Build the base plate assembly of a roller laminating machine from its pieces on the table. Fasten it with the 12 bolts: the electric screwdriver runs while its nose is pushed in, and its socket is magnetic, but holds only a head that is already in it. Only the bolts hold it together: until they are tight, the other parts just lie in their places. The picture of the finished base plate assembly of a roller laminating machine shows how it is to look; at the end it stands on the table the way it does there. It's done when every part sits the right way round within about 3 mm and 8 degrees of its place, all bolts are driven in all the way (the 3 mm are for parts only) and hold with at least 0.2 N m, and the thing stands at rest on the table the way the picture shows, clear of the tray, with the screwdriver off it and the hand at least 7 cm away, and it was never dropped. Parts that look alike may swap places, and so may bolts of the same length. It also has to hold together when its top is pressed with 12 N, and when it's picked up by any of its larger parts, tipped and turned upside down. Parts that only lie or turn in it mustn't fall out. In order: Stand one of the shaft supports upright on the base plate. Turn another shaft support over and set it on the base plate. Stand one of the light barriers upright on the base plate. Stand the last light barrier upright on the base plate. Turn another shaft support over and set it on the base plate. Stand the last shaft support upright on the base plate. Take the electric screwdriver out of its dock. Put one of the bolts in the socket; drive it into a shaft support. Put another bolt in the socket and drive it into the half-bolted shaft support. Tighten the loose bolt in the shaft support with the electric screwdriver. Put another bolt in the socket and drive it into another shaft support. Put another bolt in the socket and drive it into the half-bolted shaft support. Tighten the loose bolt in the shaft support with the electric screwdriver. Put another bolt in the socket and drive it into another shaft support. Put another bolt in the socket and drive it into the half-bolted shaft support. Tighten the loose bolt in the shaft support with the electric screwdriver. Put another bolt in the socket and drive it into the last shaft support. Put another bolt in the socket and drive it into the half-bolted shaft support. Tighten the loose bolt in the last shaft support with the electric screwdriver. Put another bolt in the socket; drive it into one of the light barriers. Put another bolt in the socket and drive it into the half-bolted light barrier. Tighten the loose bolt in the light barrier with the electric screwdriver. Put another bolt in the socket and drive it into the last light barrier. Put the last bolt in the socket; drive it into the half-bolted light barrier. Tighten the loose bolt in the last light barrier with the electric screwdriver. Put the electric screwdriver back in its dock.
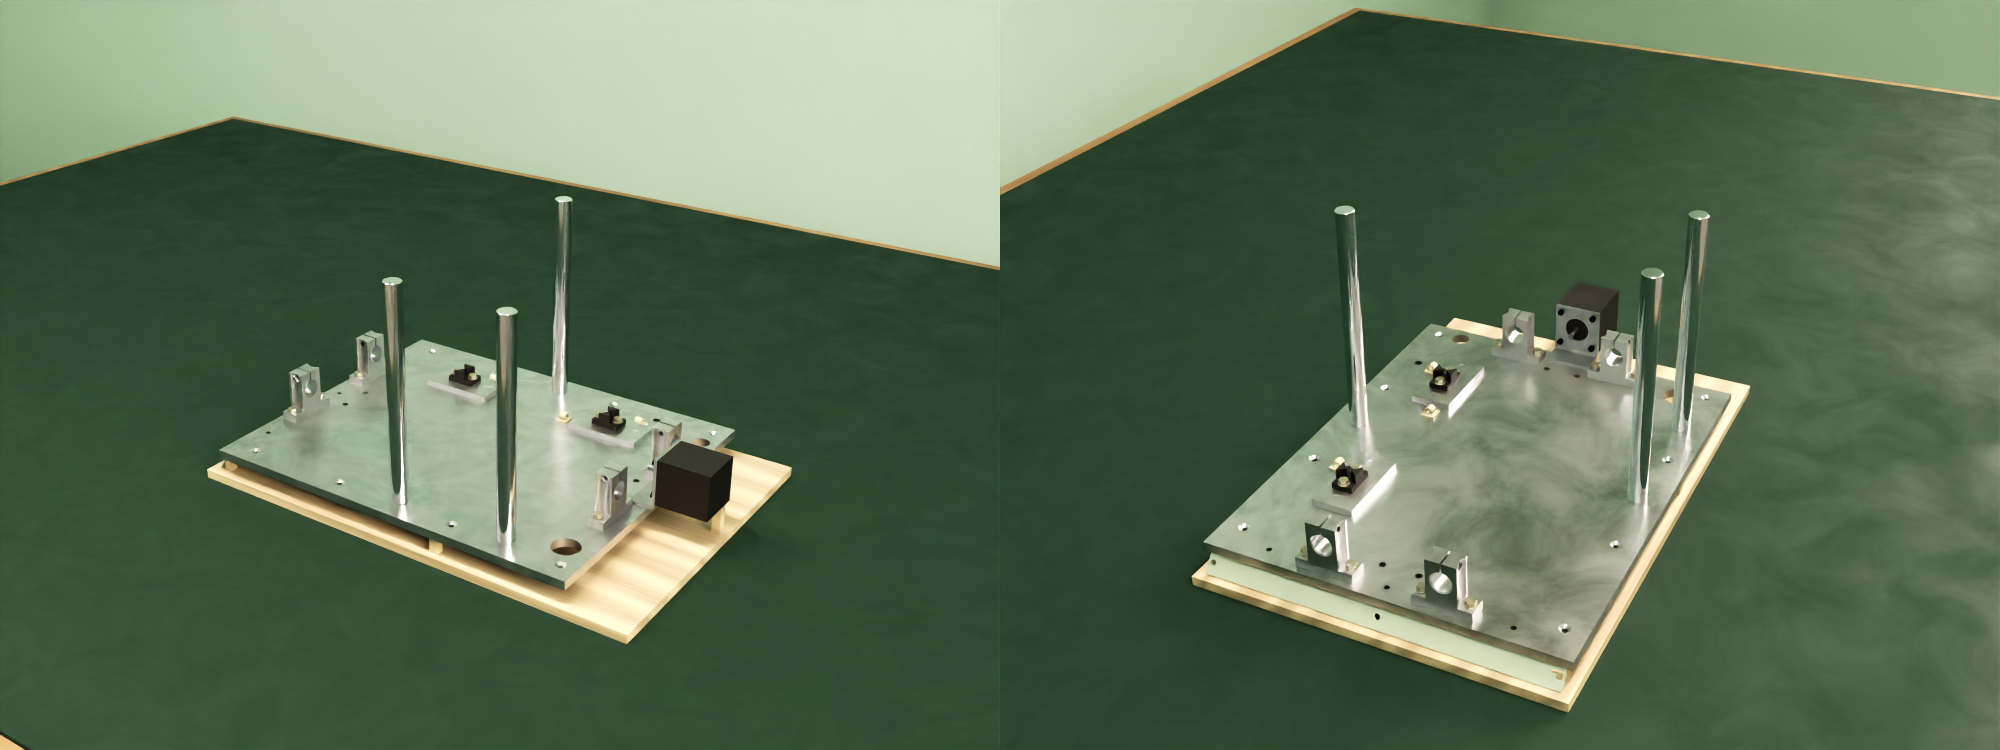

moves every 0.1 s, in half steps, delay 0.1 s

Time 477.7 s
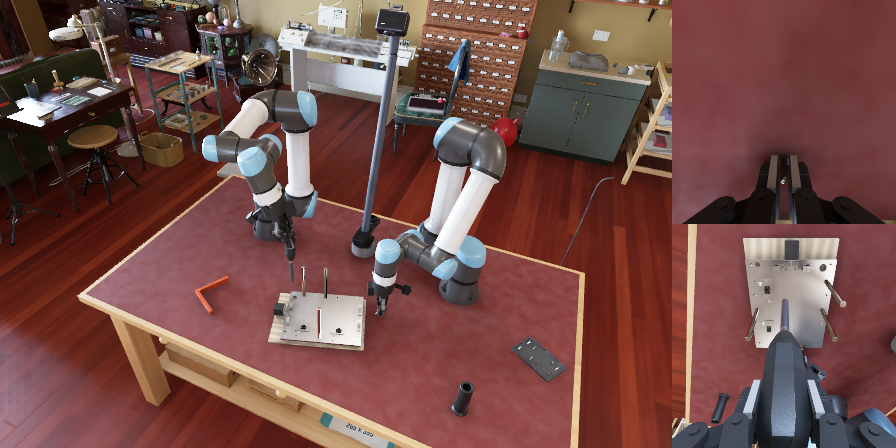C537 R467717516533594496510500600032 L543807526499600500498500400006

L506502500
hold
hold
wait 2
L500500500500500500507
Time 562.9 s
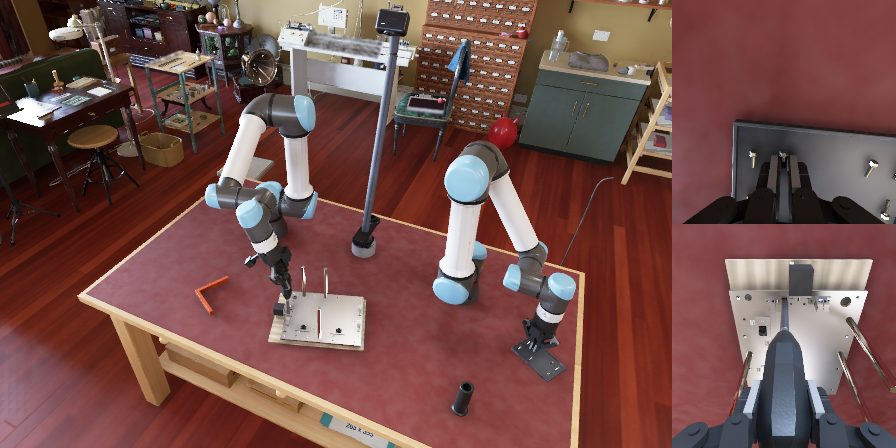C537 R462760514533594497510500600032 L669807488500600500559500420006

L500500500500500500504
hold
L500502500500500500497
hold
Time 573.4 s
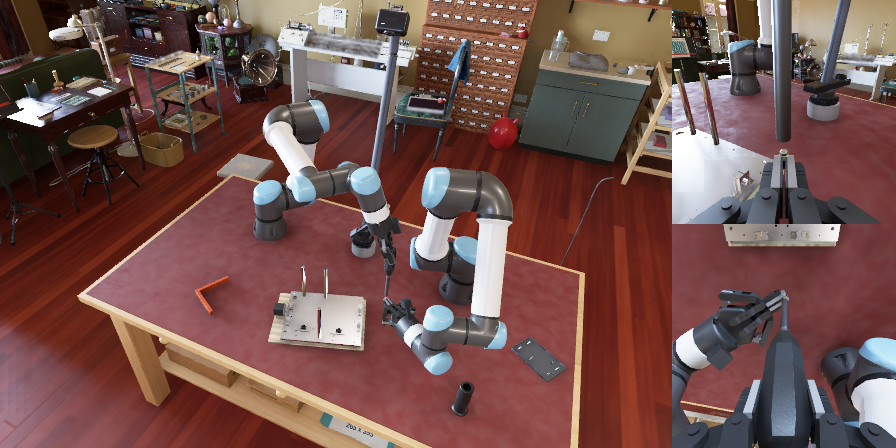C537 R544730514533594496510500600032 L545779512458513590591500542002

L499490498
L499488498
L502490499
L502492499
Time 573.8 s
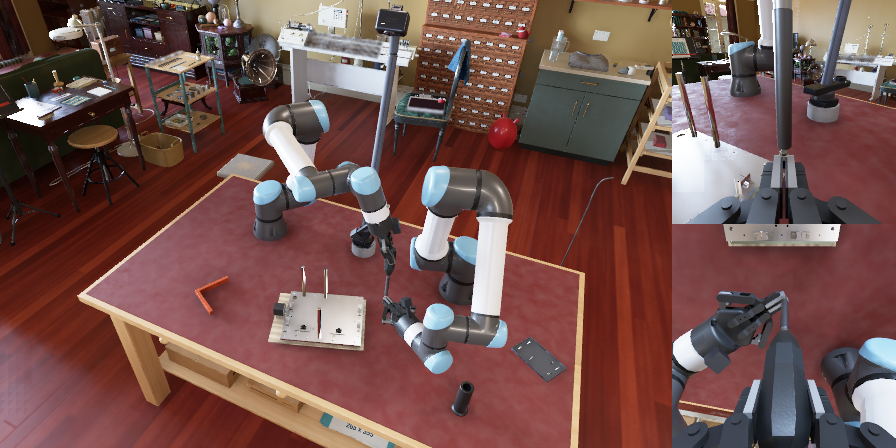C537 R544730514534594496510500600032 L545778511458513590591500542002

L500492500
L498490501
L500488500
L500488500
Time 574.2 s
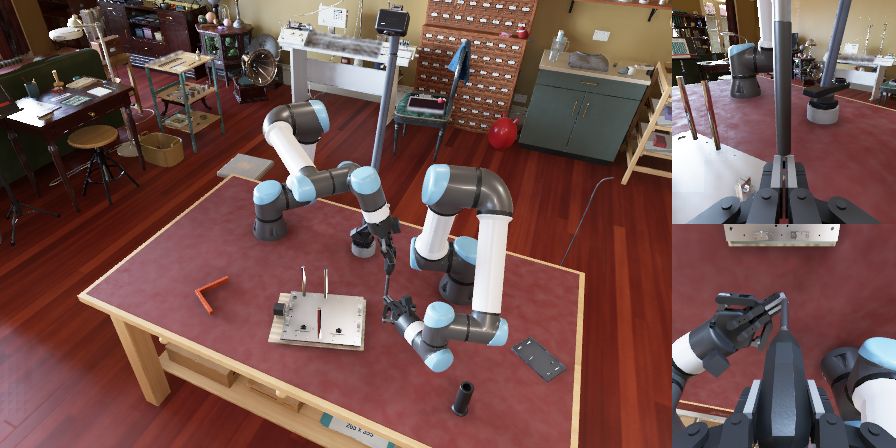C537 R544729514533594496510500600032 L545776511458513590591501542002

L500490500
L500492500
R500506500
L500500500
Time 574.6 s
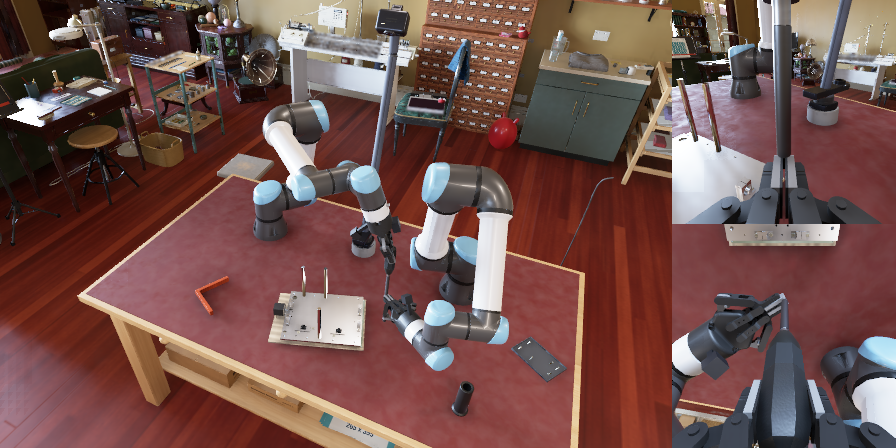C537 R544729514534594496510501600032 L545774511458513590591501542002

L500506500
L501506502
hold
L500500500
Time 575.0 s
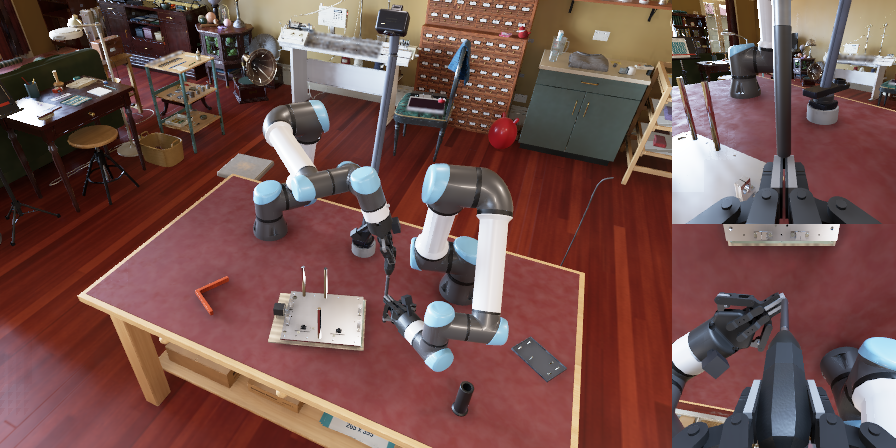C537 R544730514534594497510500600032 L545776511458513590591500542002

hold
hold
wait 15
L500500500500500500504
hold
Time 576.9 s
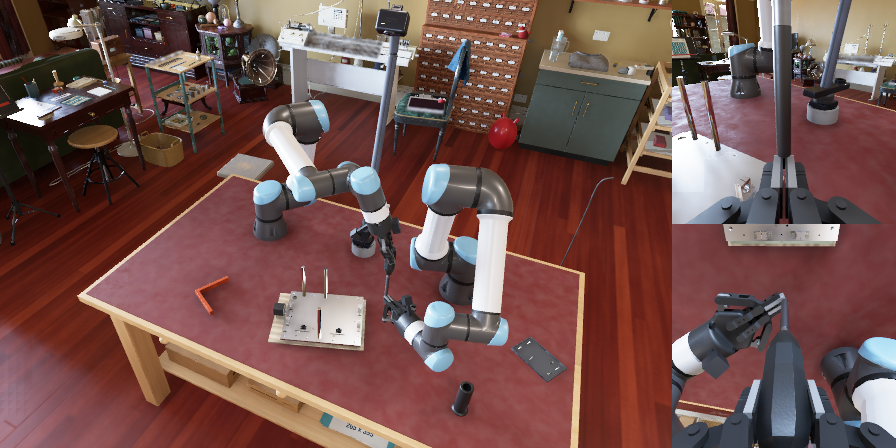C537 R544730514534594496510500600032 L545776511458513590591500542005

hold
hold
hold
L503500497
L505500491
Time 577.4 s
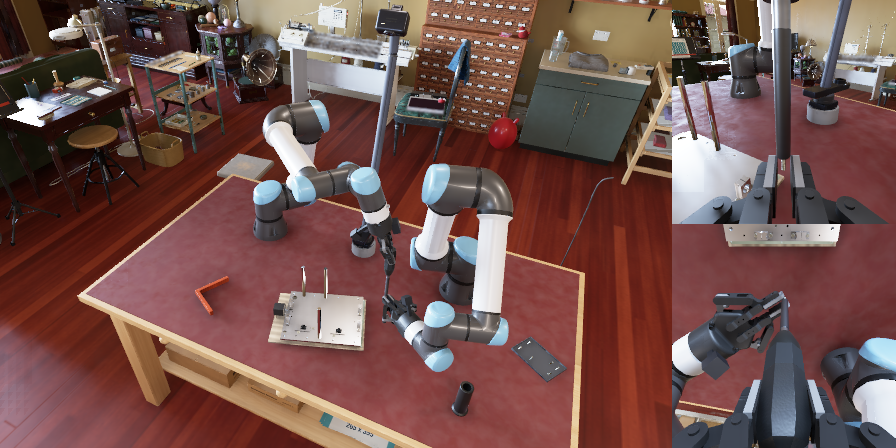C537 R544730514534594496510500600032 L545776511458513590591500542010

L508502484
R497498499 L513504478501500502500
R488498498 L522504474496500506500
R476500499 L533504474490500508500
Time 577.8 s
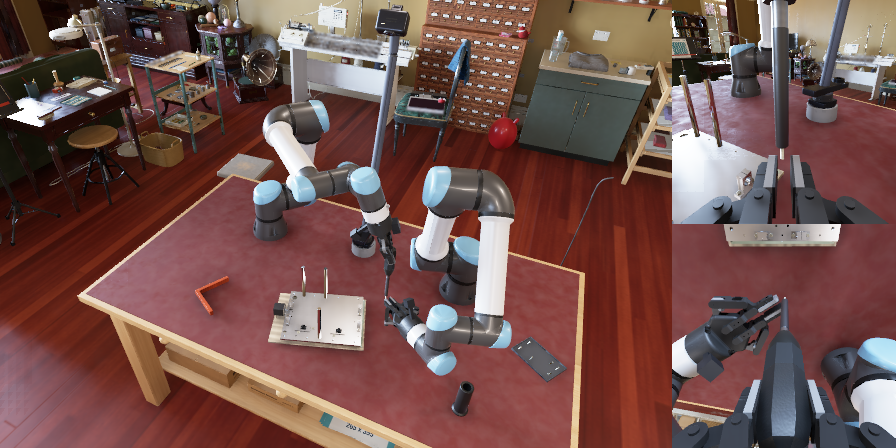C537 R544730513534594496510501600032 L547776508458512590591501542010

R455502496 L544504476484500513500
R436504496 L553506481479500517500
R417506492501500502500 L558506483473498519500
R406508493 L561506486471500520500
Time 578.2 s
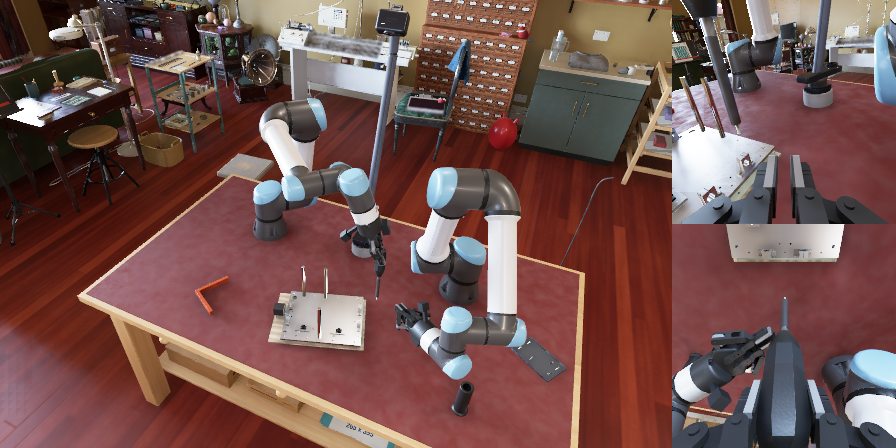C537 R535731513534594496510500600032 L557777503456519588590515542010

R400512493 L563506485471502520500
R399512491 L565506485470502521500
R401514490 L565506485469502519500
R402516492 L561508486471504518500
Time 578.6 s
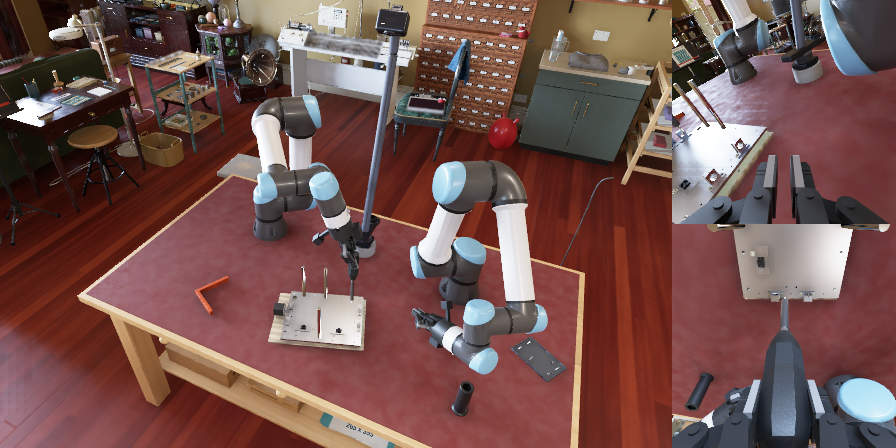C537 R513734511533594496510501600032 L571779499452530582585537536010

R402518492 L561508486468506517500
R400518493 L565508485467506515500
R404520491 L565508485467506515500
R404524491 L563510485467506513500
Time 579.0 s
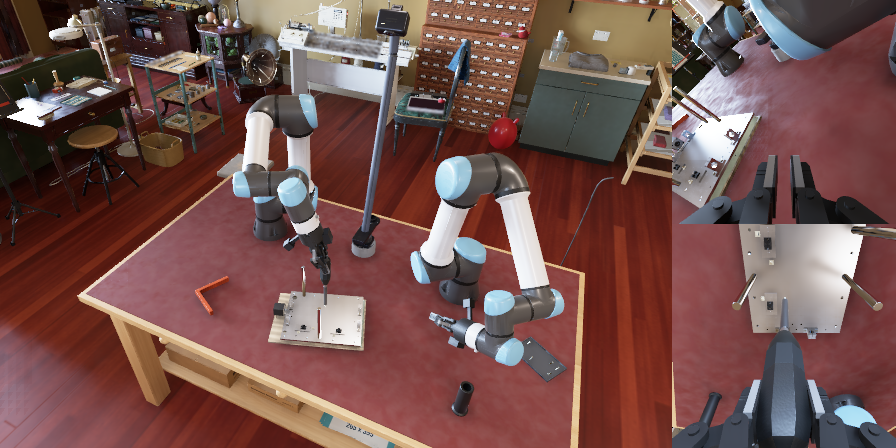C537 R491738509533594496510501600032 L585780496449542575580556523010

R406526492 L563510485468506511500
R409528494500500500500 L565508485466508512500
R427530495 L563510485465510510500
R442532495 L565512485464510508500
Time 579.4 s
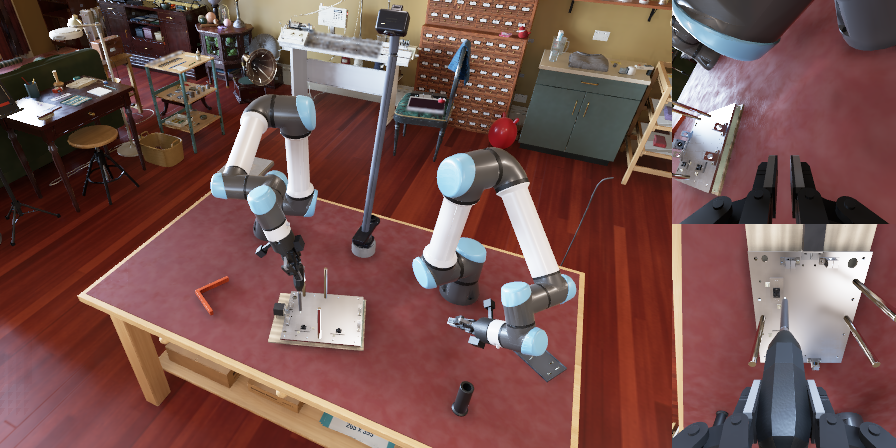C537 R471744508534594496510501600032 L599782493447554566574567505010

R464532497 L562510483468510506500
R480534497 L562510483467512505500
R493528499 L562512483467512503500
R497520499 L562512483467512503500
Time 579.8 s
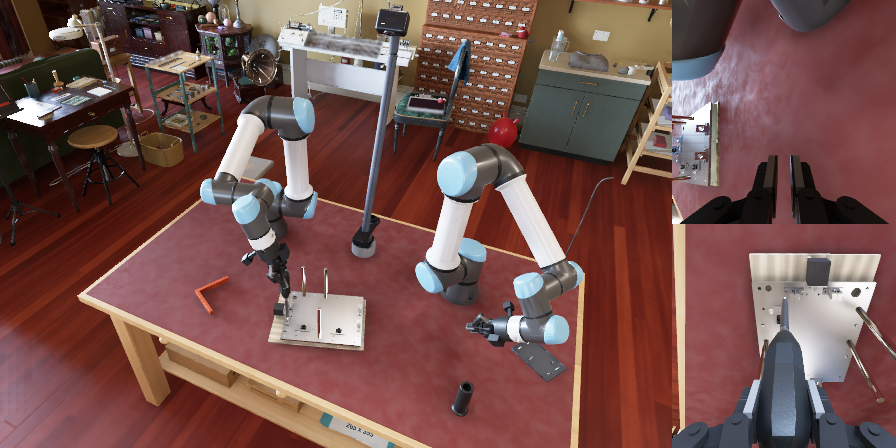C537 R462752507534594497510500600032 L614785489448566554569570481010

R500514500 L565512485466514501500
R500508500 L565514485467516498500
R500502500 L564514483466516496500
L564514483467516494500
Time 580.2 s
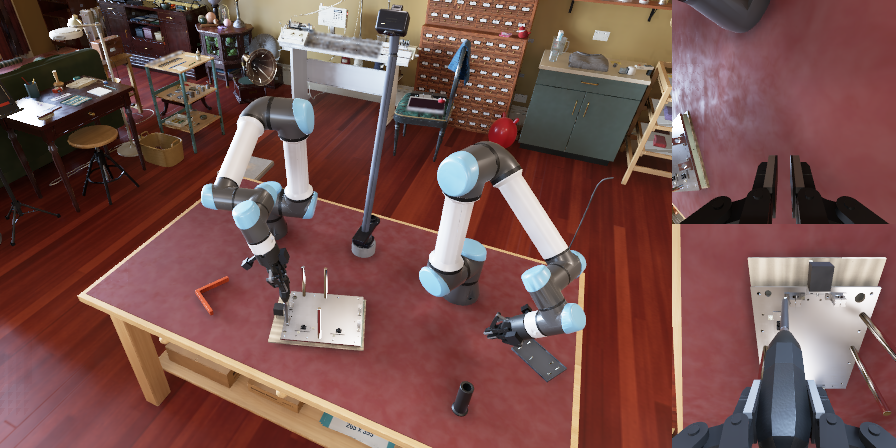C537 R461755507533594496510500600032 L628787485452577541565563457010

L564514483468516491500
L564514483470518489500
L565514485471518486500
L565516485471520486500
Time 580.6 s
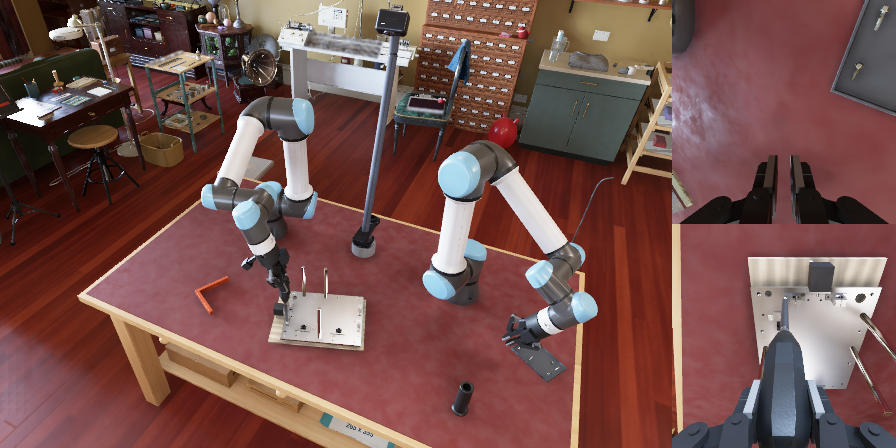C537 R461755507533594496510500600032 L642790482460588527561547436010

L564518483472520485500
L564518483475520482500
L564518483478520479500
L564518483479520476500
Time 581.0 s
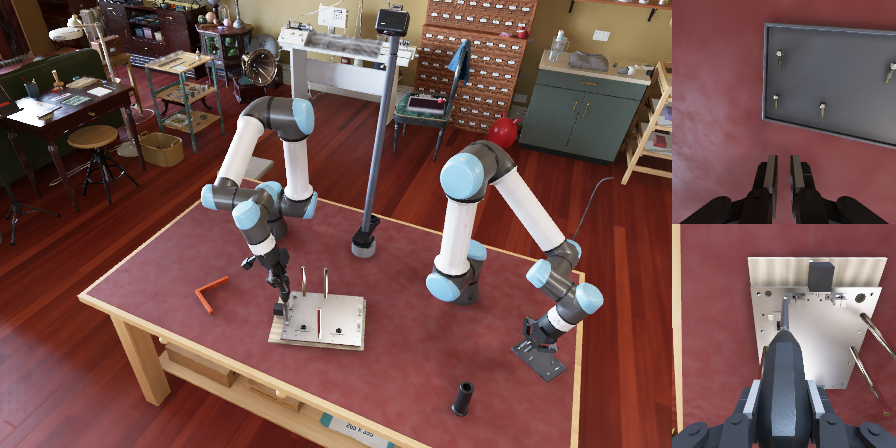C537 R461755507533594496510500600032 L657794478473595514554527420010

L562518483481522475500
L559518485484520476500
L549524489487516479500
L537526491491512484500
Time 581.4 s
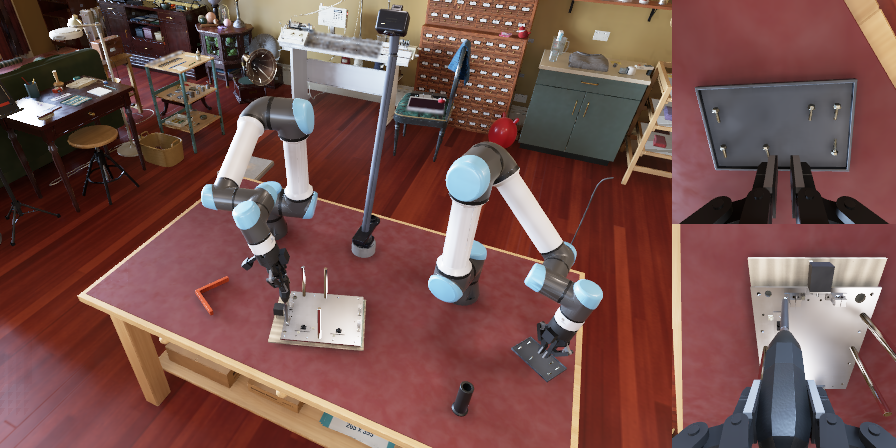C537 R461755507533594496510500600032 L671797475491600504544507410010

L521524494496508489500
L509522496497504493500
L504516499
L500512500
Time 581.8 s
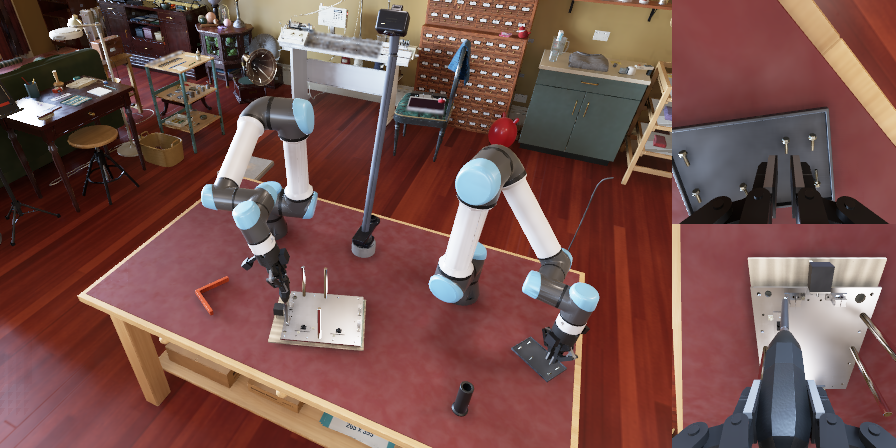C537 R461755507533594496510500600032 L677802474500600500538500407010

hold
hold
hold
hold
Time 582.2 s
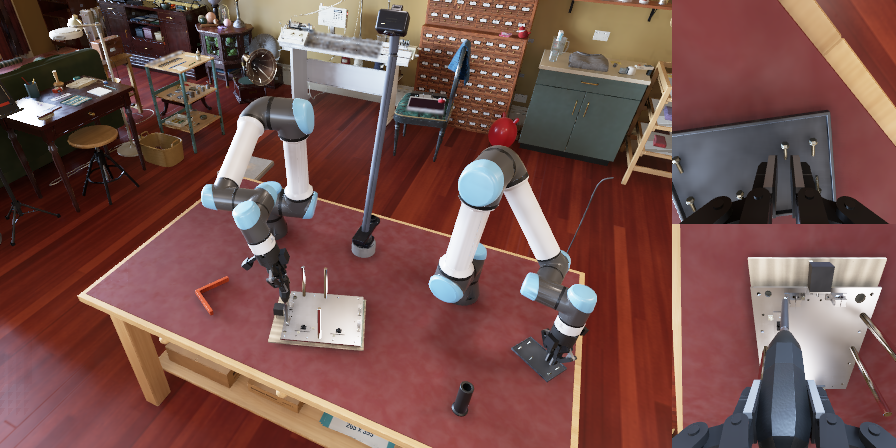C537 R461755507533594496510500600032 L677804474500600500538500407010

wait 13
R501500502
hold
R501502504
hold
R499502503
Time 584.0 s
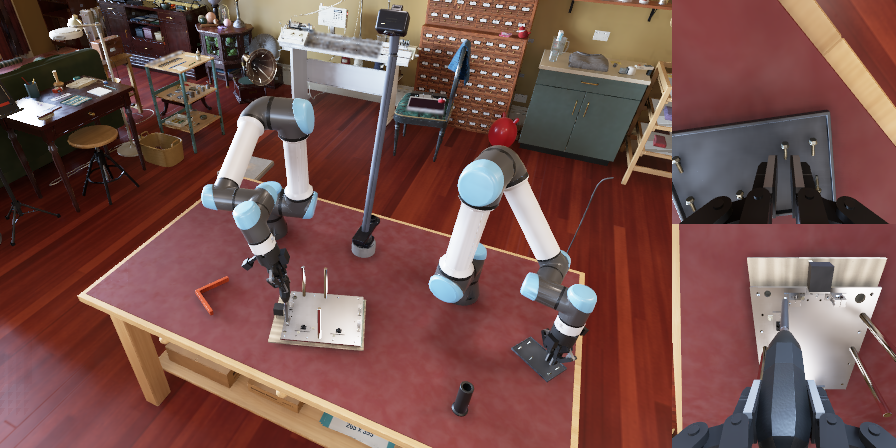C537 R461756507533594496510500600032 L677804474500600500538500407010

R498502501
R500504500
R500506500
R500504500
